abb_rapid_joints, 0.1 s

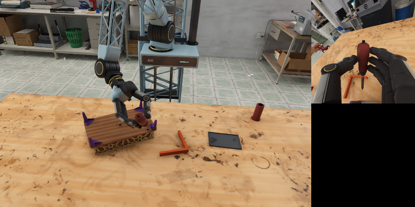R joints 24 36 2 123 106 59 -36, 749 -37 220, 70 61 -38, 40 -77 -49, 29, tips 0 -27 175, 30 25 177, 0 26 177, -30 24 178. Torso joints 483. Camera 1359 60 702, -83 -6 -56, -8 100 2
MoveAbsJ [23.9,36.1,1.7,122.6,106.2,58.6,-36.1], vmax, fine, tool0;
g_MoveTo 29.4;
Set_thumb [0.0,-26.9,175.4];
Set_index [30.3,24.8,177.2];
Set_middle [0.0,25.8,177.3];
Set_ring [-30.3,23.8,177.5];
Set_torso [482.8];

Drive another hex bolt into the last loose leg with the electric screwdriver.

MoveAbsJ [28.4,36.4,0.0,123.6,106.1,64.2,-42.8], vmax, fine, tool0;
g_MoveTo 13.8;
Set_thumb [0.0,-8.0,168.8];
Set_index [30.3,14.2,174.0];
Set_middle [0.0,15.7,174.3];
Set_ring [-30.3,14.3,174.3];
